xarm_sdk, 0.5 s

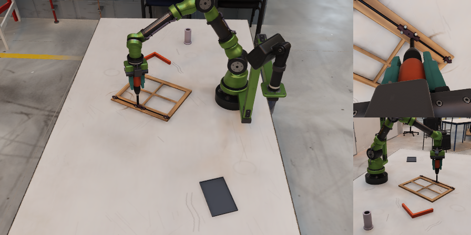R 442 72 129, 4 1 -100, 94 33 4, 37. Camera 219 1229 1043, 3 -72 -69, -100 -4 -1
arm.set_servo_cartesian([442.4, 72.1, 129.2, 177.6, 0.4, 109.4])
arm.set_gripper_position(336)

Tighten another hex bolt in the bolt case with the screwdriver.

arm.set_servo_cartesian([437.9, 70.9, 121.6, 179.5, 0.1, 109.2])
arm.set_gripper_position(0)
